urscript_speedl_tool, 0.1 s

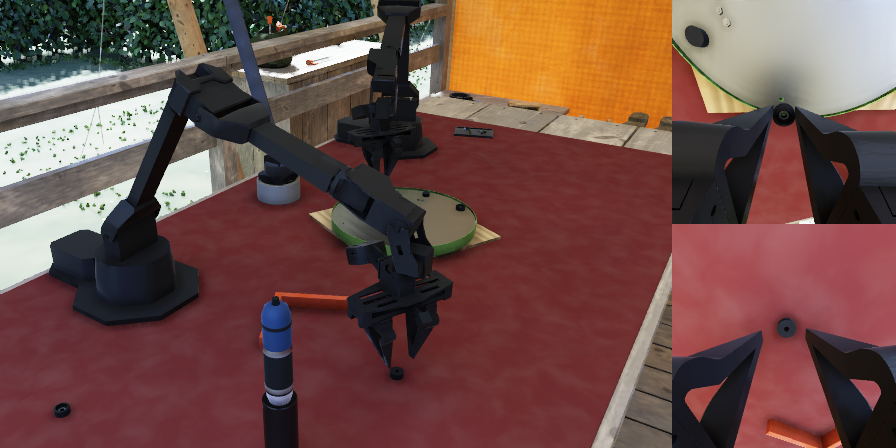R 90 552 740, 0 100 0, -86 0 -52, 39. L 103 515 1347, 0 100 0, -90 0 -44, 20. Camera 589, 0 43 90, 100 0 0

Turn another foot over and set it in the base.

speedl(in_tool([0.001, 0.000, 0.010, 0.00, 0.00, 0.00]), a=5) # right
rq_move(102) # right
speedl(in_tool([0.002, -0.002, 0.015, 0.00, 0.00, 0.00]), a=5) # left
rq_move(185) # left
